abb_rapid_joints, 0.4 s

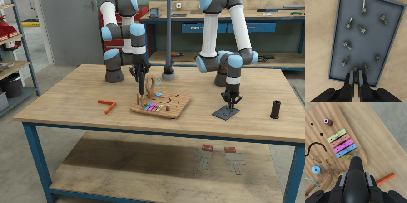R joints 23 15 91 105 90 155, 545 -72 223, -1 -2 -100, 74 -68 0, 30. L joints -23 5 138 144 90 135, 454 443 31, -1 0 -100, -38 -93 0, 6. Camera 1915 318 796, -87 -21 -46, -21 98 -5
T_ROB_R: MoveAbsJ [22.9,15.0,91.0,104.9,90.4,155.5], vmax, fine, tool0;
T_ROB_R: g_MoveTo 30.3;
T_ROB_L: MoveAbsJ [-23.4,5.5,138.1,143.6,90.1,134.5], vmax, fine, tool0;
T_ROB_L: g_MoveTo 6.0;

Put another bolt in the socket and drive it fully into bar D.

T_ROB_R: MoveAbsJ [22.8,14.8,91.5,105.3,90.3,155.4], vmax, fine, tool0;
T_ROB_R: g_MoveTo 20.6;
T_ROB_L: MoveAbsJ [-23.4,5.7,138.3,144.1,90.1,134.5], vmax, fine, tool0;
T_ROB_L: g_MoveTo 8.0;
